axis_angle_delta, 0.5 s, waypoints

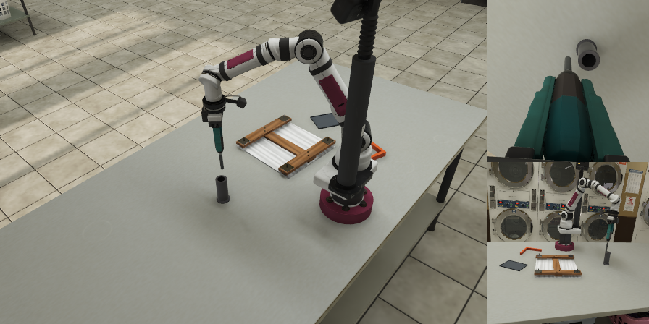R 356 217 215, 4 -5 -100, -66 75 -6, 27. Camera -442 906 975, 55 -55 -62, -73 -68 -5

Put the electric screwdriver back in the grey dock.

position: -1.8 2.5 0.3; rotation: 0.50 0.44 0.75 5.5; gripper: 0.0
